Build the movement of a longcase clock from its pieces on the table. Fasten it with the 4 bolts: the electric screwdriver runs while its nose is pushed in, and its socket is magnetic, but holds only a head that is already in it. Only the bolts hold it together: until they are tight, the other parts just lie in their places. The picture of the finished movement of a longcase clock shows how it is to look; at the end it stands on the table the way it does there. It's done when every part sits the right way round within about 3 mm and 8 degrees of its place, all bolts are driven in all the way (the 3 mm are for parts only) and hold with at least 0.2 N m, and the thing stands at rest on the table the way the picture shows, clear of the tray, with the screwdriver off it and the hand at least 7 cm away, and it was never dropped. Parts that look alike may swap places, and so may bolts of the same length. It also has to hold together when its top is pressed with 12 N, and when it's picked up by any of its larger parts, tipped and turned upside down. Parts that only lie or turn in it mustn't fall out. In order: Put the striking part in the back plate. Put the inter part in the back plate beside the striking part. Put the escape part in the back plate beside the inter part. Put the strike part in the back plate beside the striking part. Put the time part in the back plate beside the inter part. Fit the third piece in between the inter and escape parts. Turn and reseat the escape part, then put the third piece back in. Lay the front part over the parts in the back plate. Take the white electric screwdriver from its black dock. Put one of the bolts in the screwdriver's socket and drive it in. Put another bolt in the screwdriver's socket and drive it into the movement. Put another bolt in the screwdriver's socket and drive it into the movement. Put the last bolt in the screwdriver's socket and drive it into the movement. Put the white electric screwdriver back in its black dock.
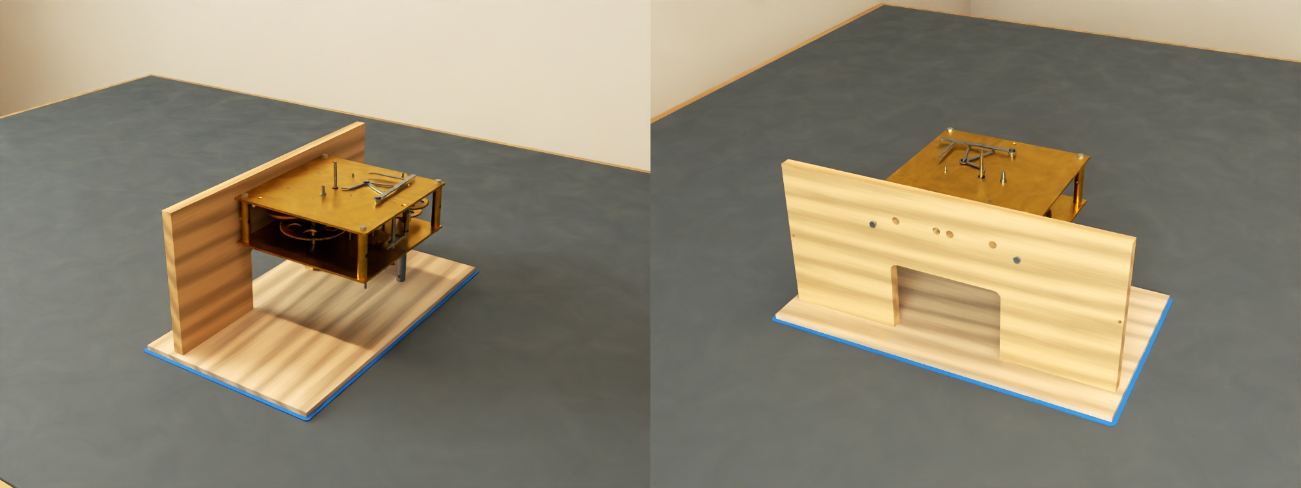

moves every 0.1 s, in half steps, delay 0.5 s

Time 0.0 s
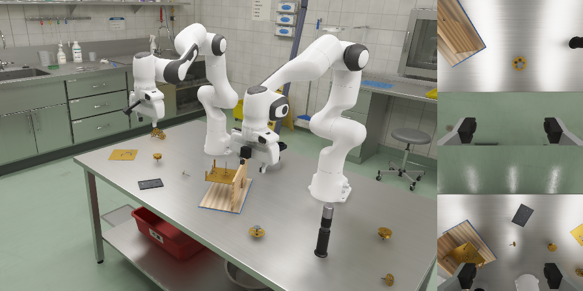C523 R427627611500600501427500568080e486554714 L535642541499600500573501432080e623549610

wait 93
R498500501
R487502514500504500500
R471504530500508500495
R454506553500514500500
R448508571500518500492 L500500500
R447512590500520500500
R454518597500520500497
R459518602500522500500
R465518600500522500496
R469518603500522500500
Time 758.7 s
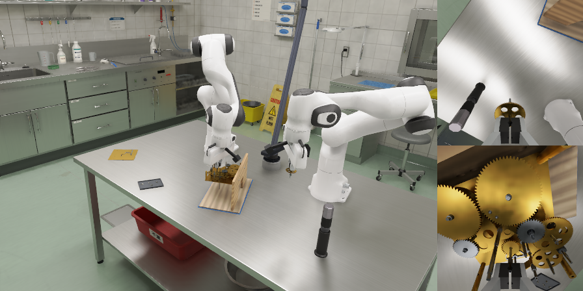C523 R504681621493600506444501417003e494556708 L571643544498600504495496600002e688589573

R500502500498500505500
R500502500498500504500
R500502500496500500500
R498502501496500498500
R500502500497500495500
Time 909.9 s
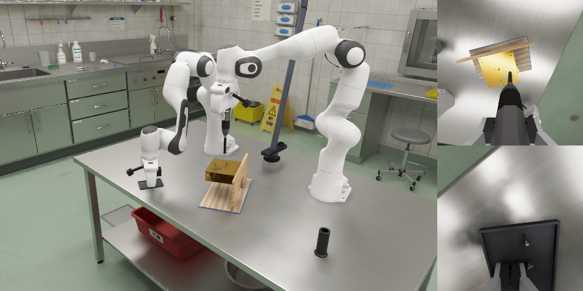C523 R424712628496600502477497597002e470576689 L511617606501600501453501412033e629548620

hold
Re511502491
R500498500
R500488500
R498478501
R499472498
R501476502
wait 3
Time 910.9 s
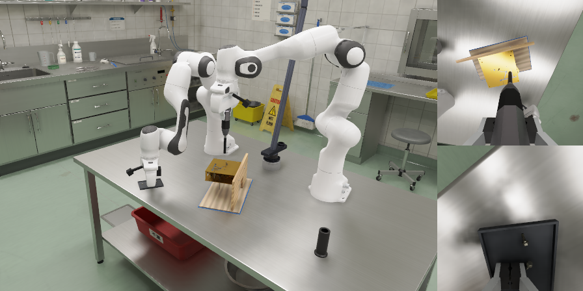C523 R423711628496600502477497597002e472575688 L511617606501600501453501412033e629548620

R499498498
hold
hold
hold
hold
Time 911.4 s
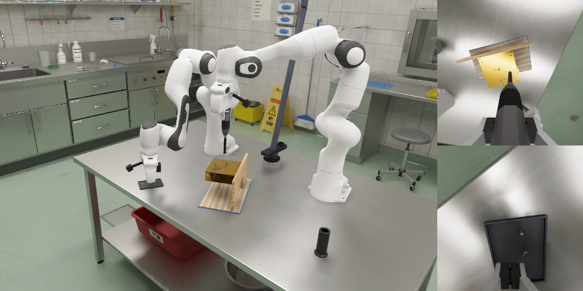C523 R423707628496600502477497597002e473573690 L511617606501600501453501412033e629548620

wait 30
R502500499501500497500 L497498502
R504494500500502491500 L483494514
R508486502498504485500 L467490530
R512474505495508475500 L448488550
R521466504494510464500 L432490563
R527456508492514454500 L424494573
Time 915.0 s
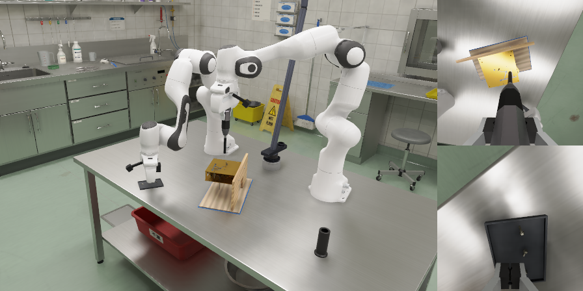C523 R423707628496600502477497597002e473572690 L511617606501600501453501412033e629548620

R535448505493514447500 L424496573
R539446508493514442500 L425502570
R544448509493514439500 L431508564
R546450513495514438500 L445510549500500500500
R548452512497512437500 L461508533
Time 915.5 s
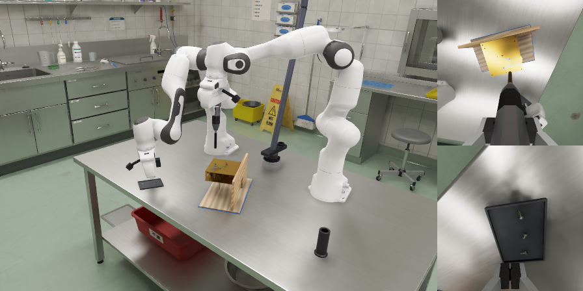C523 R427701629517599498483505598002e470570696 L499615618501600500454501411033e620549619

R548456512498512439500 L481504515
R551458513500510438500
R553458516500510438500 L500496500
R554462518501508437500 L500498500
R555464517501506437500
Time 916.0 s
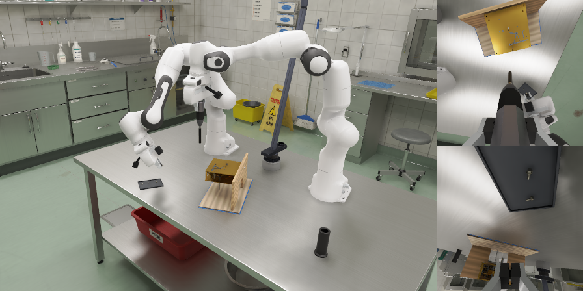C523 R438687631562578488502514599002e465567705 L481616634501600500453501411033e601555619

R556466514502504439500
R555468512502504446500
R556470510501502453500
R559472503501500465500
R563472497501500477500
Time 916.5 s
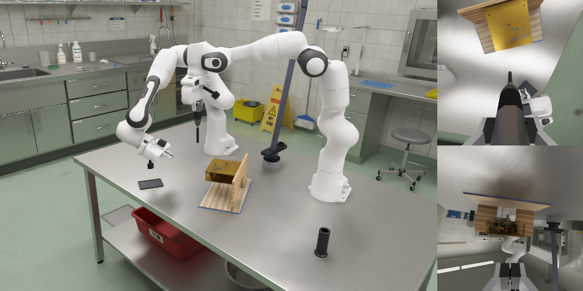C523 R451676635591536481517509598002e458570708 L480617635501600500453501412033e598557619

R560476492500500488500
R554480490
R551486492
R540488493
R521494497
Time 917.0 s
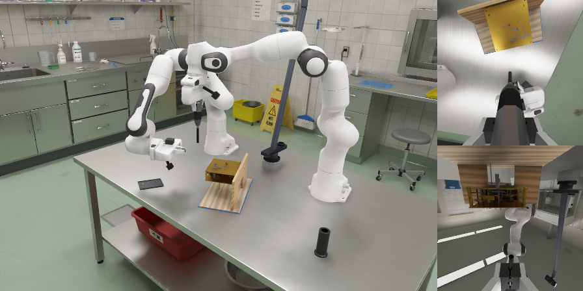C523 R467668637598498479521500598002e452574708 L480617635501600500453501412033e598557619

R506498499
hold
hold
hold
hold
